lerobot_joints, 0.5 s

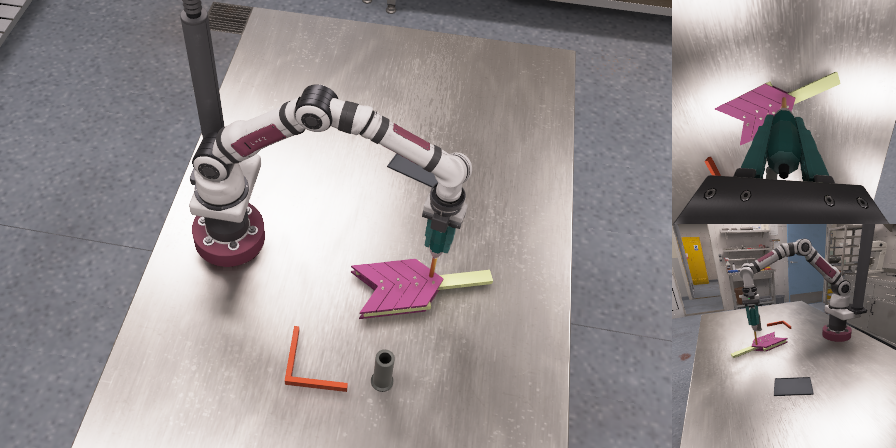R joints 4 42 73 -22 77 75, 487 -35 161, 0 0 -100, 98 -19 0, 30. Camera 445 -1022 1514, -11 59 -80, 98 19 1
{"j1.pos": 4.2, "j2.pos": 41.9, "j3.pos": 72.8, "j4.pos": -21.6, "j5.pos": 77.4, "j6.pos": 74.9, "grip.pos": 37}

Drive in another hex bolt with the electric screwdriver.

{"j1.pos": 4.2, "j2.pos": 42.2, "j3.pos": 73.2, "j4.pos": -21.4, "j5.pos": 76.6, "j6.pos": 75.4, "grip.pos": 0}
